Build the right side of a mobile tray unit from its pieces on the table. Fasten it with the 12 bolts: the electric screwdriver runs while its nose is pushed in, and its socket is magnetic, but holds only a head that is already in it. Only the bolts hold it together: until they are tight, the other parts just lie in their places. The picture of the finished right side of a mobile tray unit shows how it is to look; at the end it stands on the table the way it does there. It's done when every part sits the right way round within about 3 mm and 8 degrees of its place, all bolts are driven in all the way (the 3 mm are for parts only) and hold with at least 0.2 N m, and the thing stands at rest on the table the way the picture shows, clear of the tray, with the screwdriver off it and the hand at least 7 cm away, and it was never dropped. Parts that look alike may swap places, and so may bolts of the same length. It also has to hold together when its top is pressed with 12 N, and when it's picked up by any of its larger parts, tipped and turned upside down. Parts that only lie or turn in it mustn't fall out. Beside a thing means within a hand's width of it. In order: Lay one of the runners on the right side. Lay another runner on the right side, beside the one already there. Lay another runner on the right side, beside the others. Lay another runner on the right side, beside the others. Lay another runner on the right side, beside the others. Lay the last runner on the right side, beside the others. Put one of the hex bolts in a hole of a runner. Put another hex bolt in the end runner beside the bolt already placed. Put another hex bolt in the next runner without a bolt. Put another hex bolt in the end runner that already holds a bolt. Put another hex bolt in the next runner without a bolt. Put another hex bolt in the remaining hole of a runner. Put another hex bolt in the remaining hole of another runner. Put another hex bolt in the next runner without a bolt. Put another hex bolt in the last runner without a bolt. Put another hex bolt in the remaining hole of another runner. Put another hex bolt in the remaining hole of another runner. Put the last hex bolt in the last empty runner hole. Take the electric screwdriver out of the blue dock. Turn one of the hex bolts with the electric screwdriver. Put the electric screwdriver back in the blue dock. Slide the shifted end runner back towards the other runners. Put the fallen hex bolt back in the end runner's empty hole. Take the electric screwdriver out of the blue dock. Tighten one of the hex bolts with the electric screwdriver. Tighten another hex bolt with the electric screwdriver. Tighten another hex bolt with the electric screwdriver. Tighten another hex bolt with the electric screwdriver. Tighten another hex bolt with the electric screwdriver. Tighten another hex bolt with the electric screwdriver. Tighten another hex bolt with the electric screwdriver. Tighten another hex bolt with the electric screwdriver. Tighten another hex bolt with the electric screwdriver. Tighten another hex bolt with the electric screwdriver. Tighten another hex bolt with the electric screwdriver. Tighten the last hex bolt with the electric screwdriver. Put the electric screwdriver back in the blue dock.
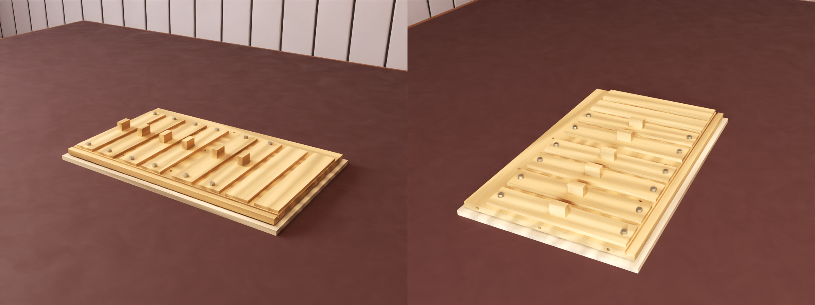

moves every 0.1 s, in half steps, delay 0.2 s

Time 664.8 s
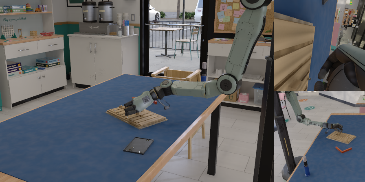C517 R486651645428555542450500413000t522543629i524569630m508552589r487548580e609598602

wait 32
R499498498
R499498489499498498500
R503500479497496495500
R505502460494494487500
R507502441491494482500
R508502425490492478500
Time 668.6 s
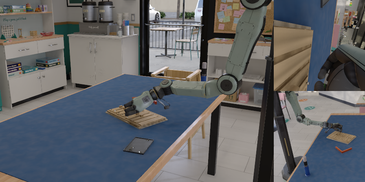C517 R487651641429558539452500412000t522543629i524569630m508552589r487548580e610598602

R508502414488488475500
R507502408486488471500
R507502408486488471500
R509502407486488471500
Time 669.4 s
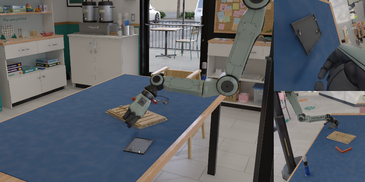C517 R491653602454587517466501406000t522543629i524569630m508552589r487548580e606598597

R509504403490488469500
R509504403490488469500
R509504403491488471500
R510504404492486470500
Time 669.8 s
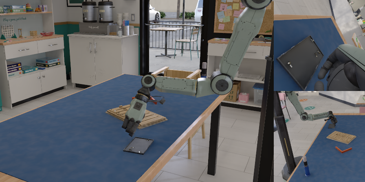C517 R493655581474596507475501403000t522543629i524569630m508552589r487548580e597596595

R511504406492488470500
R509504416493490472500
R507506430496492478500
R504502452497494484500
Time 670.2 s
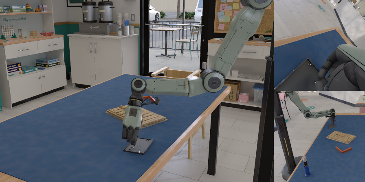C517 R496656560496600501484500401000t522543629i524569630m508552589r487548580e585591591

R501502471497496488500
R500500487
hold
hold
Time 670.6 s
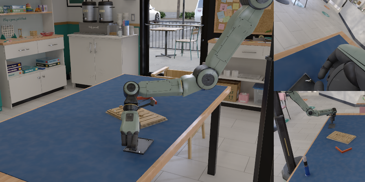C517 R496657550508600499488500401000t522543629i524569630m508552589r487548580e576587587

hold
hold
hold
hold
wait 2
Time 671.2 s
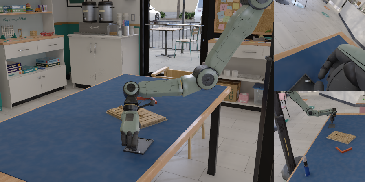C517 R496656550508600499488500401000t522543629i524569630m508552589r487548580e576587587

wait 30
R508506498
R517514499
R518518500
R514518502
R509512509
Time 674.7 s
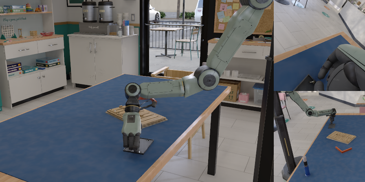C517 R499659550508600499488500401000t522543629i524569630m508552589r487548580e578588587

R502506514
R501502517
R502500519
R503492516500502500500
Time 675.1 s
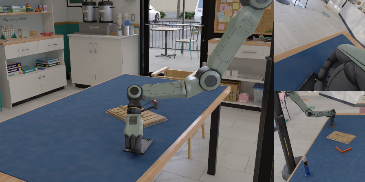C517 R500661552508600499488500401000t522543629i524569630m508552589r487548580e580589588

R501486511
R498486505496510497500
R495488503492518493500
R495492503489524490500
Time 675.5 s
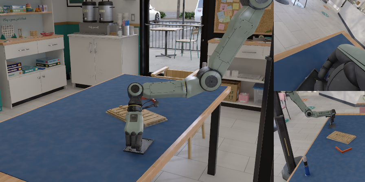C517 R501659555508600498486499401000t522543629i524569630m508552589r487548580e581589589

R491494504487530491500
R491496504487532491500
R493496503487530491500
R495498503489526490500
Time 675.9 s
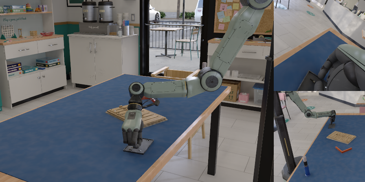C517 R499657555513598487466492406000t522543629i524569630m508552589r487548580e583590591

R496498502492520493500
R496498502494512496500
R498500501
hold
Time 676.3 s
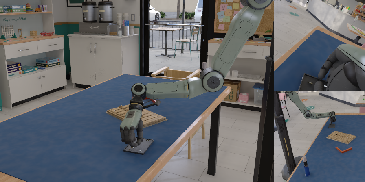C517 R498656555516596477449488415000t522543629i524569630m508552589r487548580e585591592

hold
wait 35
R502500499
R505504497500502500500
R509510496500504500500
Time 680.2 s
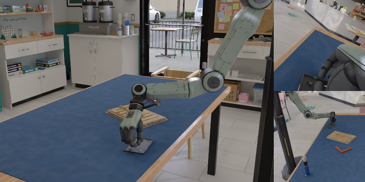C517 R498656555516596476448487415000t522543629i524569630m508552589r487548580e585591593

R514516491500504500500
R514518491500504500500
R509516496
R505514497
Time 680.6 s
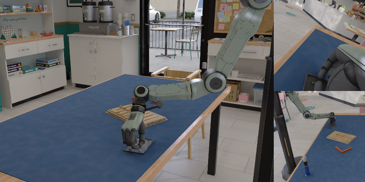C517 R500659554515596476446487417000t522543629i524569630m508552589r487548580e588593592

R502510499
R500506500
hold
hold
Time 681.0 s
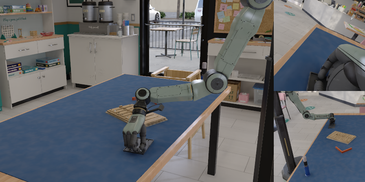C517 R501661554515596475446487417000t523543628i524569630m508552589r487548580e589593592

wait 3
Rt499500500
hold
Rt499499501
R500500500
Rt499503501i500497501
Rt500504500i501496500
Rt500505500i501495500
Rt500504500i500495500
Rt500500499i500499499
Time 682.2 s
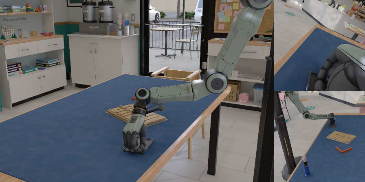C517 R501661554515596475446487417000t522546629i525567631m508552589r487548580e589593592

Ri500499498m500500498r500500498
R499500498m500500497r500500497
Rm500500496r500500497
R500496500r500501497
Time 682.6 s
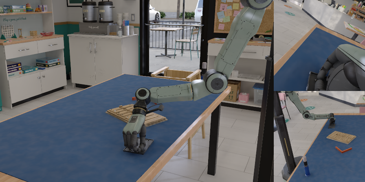C517 R501661554515596475446487417000t522546628i525566631m508552589r487549579e589593592

R500494500m500500498
R500492500
R500490500
R500488500
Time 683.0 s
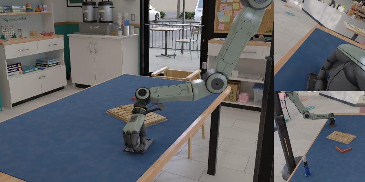C517 R501661553515596475446487417000t522546628i525566630m508553585r487549575e589593592

R500484500
R502488499
R502494499
R500498500
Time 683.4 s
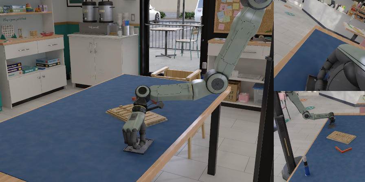C517 R501658553515596475446487417000t522546628i525566630m508553584r487550575e590593592

hold
hold
hold
hold
hold
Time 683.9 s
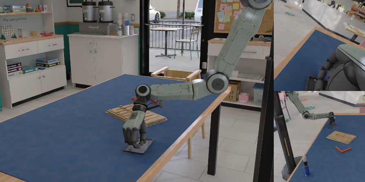C517 R501657553515596475446487417000t522546628i525566630m508553584r487550575e590593592

hold
R499496507504502503500
R500492518505502506500
R499488534510502511500
R496484548514504515500
R496482562517506521500
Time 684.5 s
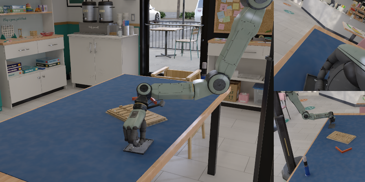C517 R501656556511597478445488417000t522546628i525566630m508553584r487550575e592594592

R494480571518508524500
R494484576521508525500
R493488574523506525500
R492490575524506526500
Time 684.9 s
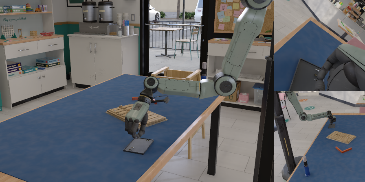C517 R499652571494599491443490419000t522546628i525566630m508553584r487550575e600597593

R491490578524506526500
R491492578524506526500
R491494578524506526500
R490496576524506526500
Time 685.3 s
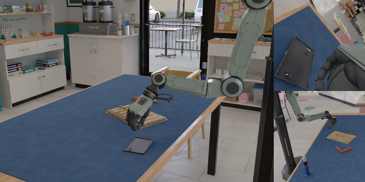C517 R497650589475596509441492420000t522546628i525566630m508553584r487550575e609599594

R490496576525506524500
R491496578525506524500
R491498578525506525500
R491502578525506525500
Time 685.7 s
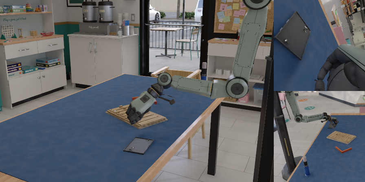C517 R495648607459587527438495421000t522546628i525566630m508553584r487550575e616600593

R491506578525506525500
R492510575525506524500t500501500
R492514571522506523500
R493520559520504519500
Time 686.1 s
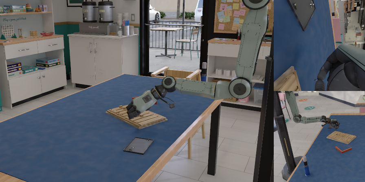C517 R492649625445571544436498423000t522546628i525566630m508553584r487550575e620600593

R494524547516502515500
R497522530511502510500
R499518516
R500514504
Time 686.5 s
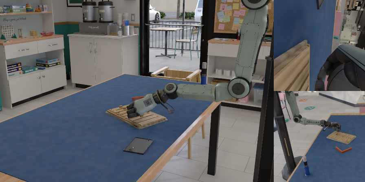C517 R491652637438557554434500425000t522546628i525566630m508553584r487550575e619600594

R500510500
hold
hold
hold
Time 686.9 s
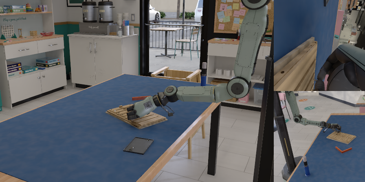C517 R491655638437555555434500425000t522546628i525566630m508553584r487550575e619600594

hold
hold
hold
R500500500501500502500
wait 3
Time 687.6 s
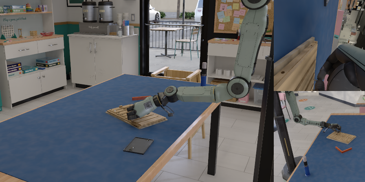C517 R491655638437555555434500425000t522546628i525566630m508553584r487550575e619600594

hold
hold
R500502500500494500500
R501504502500492500500
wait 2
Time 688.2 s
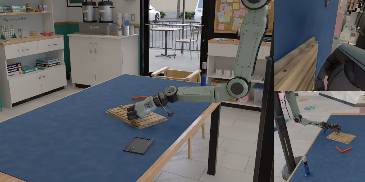C517 R491655638436555554436500423000t522546628i525566630m508553584r487550575e618600595

hold
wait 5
Ri500499500
hold
R502498499
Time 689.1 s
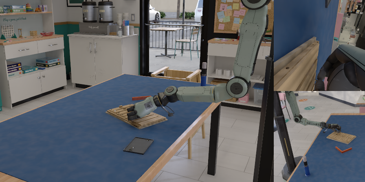C517 R491656638435555553437500423000t522546628i525566630m508553584r487550575e618600595

hold
Rt500502499
hold
hold
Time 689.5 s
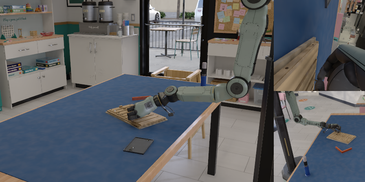C517 R491655638435555553437500423000t522546629i525566631m508553584r487550575e618600595

hold
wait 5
R500502500
R500504500
R500506500
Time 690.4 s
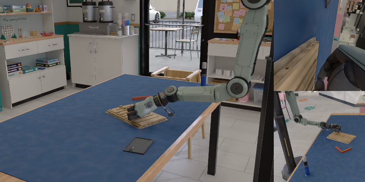C517 R491655638435555553437500423000t522546628i525566631m508553584r487550575e618600595

hold
R500502500i500498499
hold
hold
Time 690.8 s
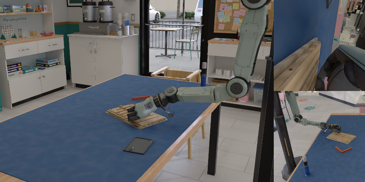C517 R491656638435555553437500423000t522546628i525566631m508553584r487550575e618600595

hold
hold
Rt500501500i500499500
Rt500501500
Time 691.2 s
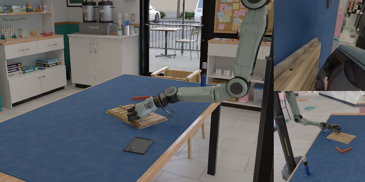C517 R491657638435555553437500423000t522546628i525566631m508553584r487550575e618600595

Rt500499500i500501500
hold
Rt500498500i500502500
Rt500498500i499503500m500500503r500499502
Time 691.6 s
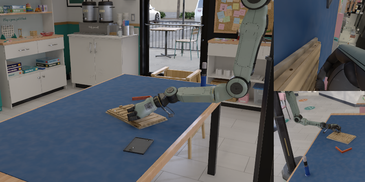C517 R491657638435555553437500423000t522546628i525566631m508553584r487550575e618600595

Rt500498500m500500504r500499503
Ri500502500m500500504r500499504
hold
R499496498
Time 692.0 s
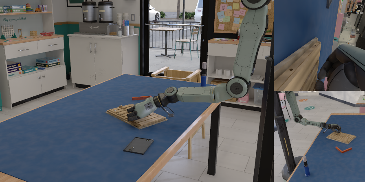C517 R491657638435555553437500423000t522544628i524569631m508552588r487549577e618600595

R501490497m500500501
R504486498
R504484498500498500500
R503480496
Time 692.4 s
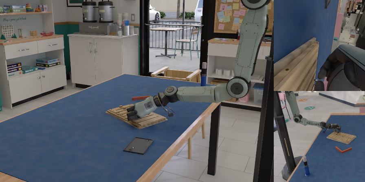C517 R491655638435555553437500423000t522543628i524570631m508552589r487548579e618600595

R503480496
R502488499
hold
hold
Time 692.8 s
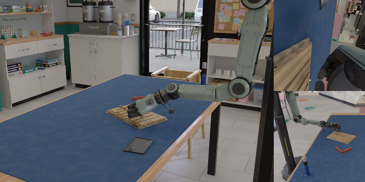C517 R492651637435555552437500422000t522543628i524570631m508552590r487548579e620600594

hold
hold
hold
hold
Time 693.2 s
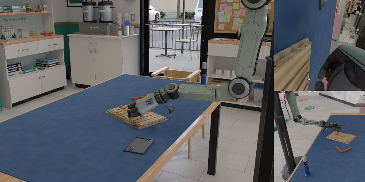C517 R492651637435555552437500422000t522543628i524570631m508552590r487548579e620600594

hold
hold
hold
hold
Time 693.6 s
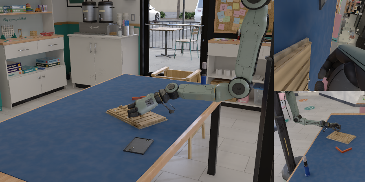C517 R492651637435555552437500422000t522543628i524570631m508552590r487548579e620600594

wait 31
R499500498499502498500
R499500494496506495500
R499500489492510493500
R497498484489514490500
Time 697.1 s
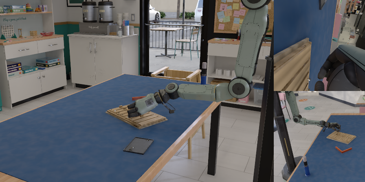C517 R492651637435555553437500422000t522543628i524570631m508552590r487548579e620600594

R495498480488518488500
R497498479487520486500
R499498479484520485500
R498498477482522486500
